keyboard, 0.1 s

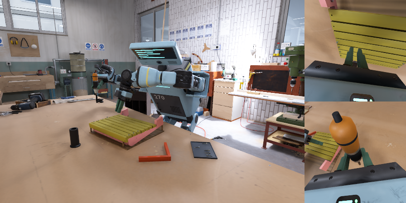R -397 164 1206, -18 56 -81, -98 -1 21, 35. L -201 270 979, -32 94 -13, 65 12 -75, 13. Base. Camera 1153, 0 22 98, 100 0 0

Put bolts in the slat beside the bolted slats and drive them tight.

R> x35 L> d14 r1 s8 i3 q3
